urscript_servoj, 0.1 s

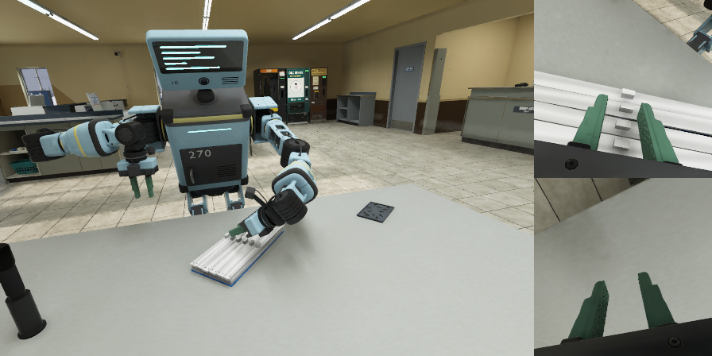R joints 114 65 -78 141 -86 96 -93, 338 -252 152, 0 1 -100, 18 98 1, 34. L joints 104 10 -84 38 -47 98 -107, 544 33 74, -60 -60 -53, -71 70 0, 34. Torso joints 365. Base. Camera 1248 -42 474, -92 23 -32, 25 97 -4
servoj([1.9948, 1.1296, -1.3637, 2.4610, -1.5044, 1.6723, -1.6284]) # right
rq_move(176) # right
servoj([1.8123, 0.1673, -1.4700, 0.6616, -0.8236, 1.7067, -1.8756]) # left
rq_move(176) # left
set_torso([0.365])
set_base([0.000, 0.000, 0.0000])

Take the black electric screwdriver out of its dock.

servoj([1.9946, 1.1352, -1.3629, 2.4644, -1.5033, 1.6714, -1.6305]) # right
servoj([1.8126, 0.1722, -1.4698, 0.6747, -0.8232, 1.7017, -1.8687]) # left
set_base([0.039, 0.022, 0.0001])
